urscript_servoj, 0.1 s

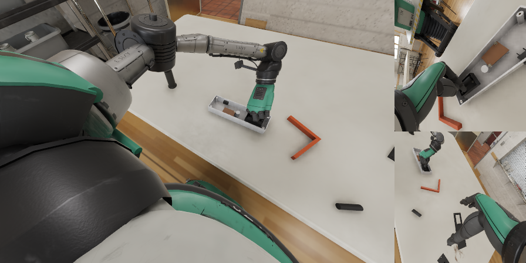R joints 21 66 30 109 95 -103 -22, 404 -408 317, 0 0 -100, 76 65 0, 96, tips 15 -12 123, 21 102 125, 4 106 125, -13 106 121, -28 105 102. L joints 90 26 -99 73 -61 84 37, 485 55 43, 15 -31 -94, 99 4 15, 0, tips 8 -56 118, 20 -34 118, 6 -48 66, -11 -42 56, -22 -42 51. Torso joints 221. Base. Head 35 54. Camera 122 42 493, 35 34 -87, 57 -82 -9
servoj([0.3611, 1.1530, 0.5243, 1.8979, 1.6524, -1.7940, -0.3833]) # right
rq_move(0) # right
set_thumb([0.015, -0.012, 0.123]) # right
set_index([0.021, 0.102, 0.125]) # right
set_middle([0.004, 0.106, 0.125]) # right
set_ring([-0.013, 0.106, 0.121]) # right
set_little([-0.028, 0.105, 0.102]) # right
servoj([1.5720, 0.4502, -1.7304, 1.2722, -1.0696, 1.4657, 0.6444]) # left
rq_move(255) # left
set_thumb([0.008, -0.056, 0.118]) # left
set_index([0.020, -0.034, 0.118]) # left
set_middle([0.006, -0.048, 0.066]) # left
set_ring([-0.011, -0.042, 0.056]) # left
set_little([-0.022, -0.042, 0.051]) # left
set_torso([0.221])
set_base([0.000, 0.000, 0.0000])
set_head([0.6165, 0.9430])

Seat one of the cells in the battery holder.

set_index([0.021, 0.105, 0.125]) # right
set_middle([0.004, 0.107, 0.125]) # right
set_ring([-0.013, 0.107, 0.121]) # right
servoj([1.5682, 0.4509, -1.7318, 1.2712, -1.0719, 1.4631, 0.6410]) # left
set_thumb([0.018, -0.076, 0.106]) # left
set_index([0.024, -0.018, 0.106]) # left
set_middle([0.006, -0.046, 0.065]) # left
set_ring([-0.011, -0.043, 0.056]) # left
set_little([-0.021, -0.042, 0.052]) # left
set_head([0.6152, 0.9430])
